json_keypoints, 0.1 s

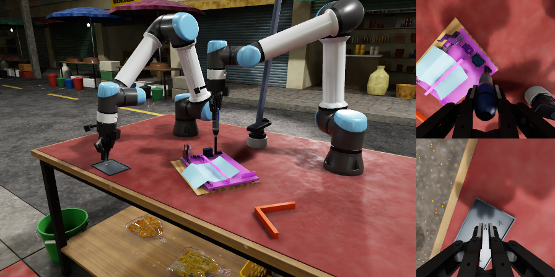R 614 -391 51, 7 -16 -98, -93 -37 0, 10. L 277 -67 203, 0 0 -100, -95 -31 0, 29. Camera 1262 600 482, -77 -55 -31, -58 81 0
{"right": {"points": [605.7, -371.4, 169.3, 627.7, -385.5, 51.2, 599.5, -396.7, 51.2]}, "left": {"points": [276.3, -66.8, 323.0, 253.6, -74.8, 202.9, 300.3, -59.4, 203.1]}}

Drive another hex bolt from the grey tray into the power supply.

{"right": {"points": [606.2, -372.3, 164.3, 628.3, -386.1, 46.2, 600.2, -397.6, 46.2]}, "left": {"points": [277.1, -66.2, 325.0, 268.2, -69.7, 205.0, 287.1, -63.3, 205.1]}}
